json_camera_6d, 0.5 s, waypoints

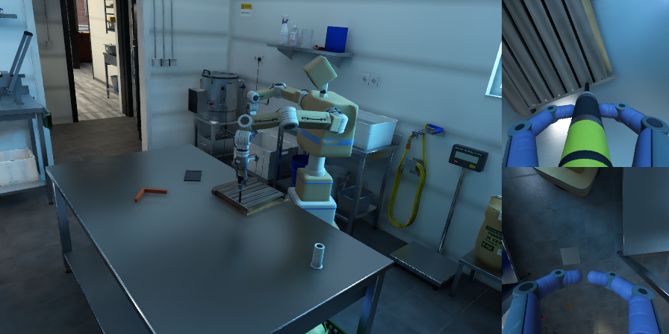R -8 -208 2698, -7 93 36, -87 11 -47, 6, tips 0 -12 130, 0 11 130. L -49 78 1826, -6 92 39, 37 39 -85, 25, tips 0 22 129, 0 -19 129. Base. Camera 894, 7 -93 -37
{"right": {"position": [-0.008, -0.208, 2.698], "rotation": [0.481, 0.351, -0.804, -0.874, 0.114, -0.473], "gripper": 0.006, "thumb": [0.000, -0.012, 0.130], "index": [0.000, 0.011, 0.130]}, "left": {"position": [-0.049, 0.078, 1.826], "rotation": [0.928, -0.097, 0.360, 0.369, 0.387, -0.845], "gripper": 0.025, "thumb": [0.000, 0.022, 0.129], "index": [0.000, -0.019, 0.129]}, "base": [0.000, 0.000, 0.000]}

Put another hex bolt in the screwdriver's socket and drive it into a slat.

{"right": {"position": [-0.009, -0.207, 2.698], "rotation": [0.481, 0.351, -0.803, -0.874, 0.115, -0.472], "gripper": 0.006, "thumb": [0.000, -0.011, 0.130], "index": [0.000, 0.011, 0.130]}, "left": {"position": [-0.049, 0.087, 1.829], "rotation": [0.930, -0.100, 0.354, 0.364, 0.387, -0.847], "gripper": 0.010, "thumb": [0.000, 0.002, 0.118], "index": [0.000, 0.011, 0.110]}, "base": [0.000, 0.000, 0.000]}
